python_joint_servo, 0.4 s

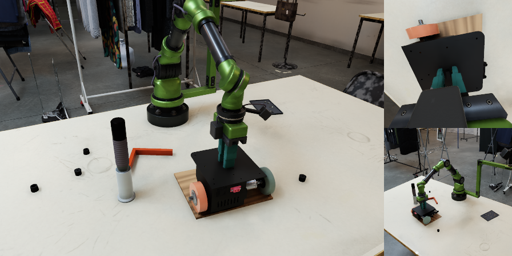R joints 3 35 -2 85 -19 71 72, 480 -42 107, 0 -1 -100, -99 13 0, 20. Camera 999 -427 557, -77 42 -49, 47 88 2
arm.servo_j([0.060, 0.605, -0.036, 1.487, -0.323, 1.234, 1.265])
arm.gripper.move(0.020)

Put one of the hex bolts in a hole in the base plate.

arm.servo_j([0.059, 0.602, -0.037, 1.483, -0.327, 1.245, 1.261])
